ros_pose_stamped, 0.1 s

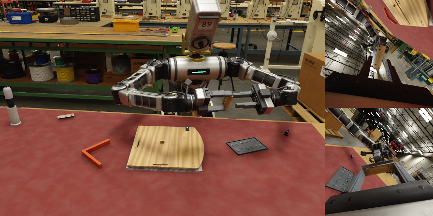R 521 -9 238, 1 100 0, 50 -1 87, 79. L 520 38 238, 0 -100 0, 87 0 -50, 36. Base. Camera 1383 -368 628, -90 13 -42, 14 99 0
right_pose: {position: {x: 0.5215, y: -0.0089, z: 0.2383}, orientation: {x: -0.185, y: -0.682, z: -0.684, w: 0.180}}
right_gripper: {position: 0.0786}
left_pose: {position: {x: 0.5201, y: 0.0376, z: 0.2385}, orientation: {x: 0.354, y: 0.613, z: -0.611, w: 0.354}}
left_gripper: {position: 0.0357}
base: {forward: 0.0000, left: 0.0000, turn_left: 0.000}

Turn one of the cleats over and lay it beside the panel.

right_pose: {position: {x: 0.5214, y: -0.0087, z: 0.2383}, orientation: {x: -0.184, y: -0.682, z: -0.684, w: 0.180}}
right_gripper: {position: 0.0692}
left_pose: {position: {x: 0.5203, y: 0.0608, z: 0.2385}, orientation: {x: 0.353, y: 0.613, z: -0.612, w: 0.354}}
base: {forward: -0.0002, left: -0.0001, turn_left: 0.000}
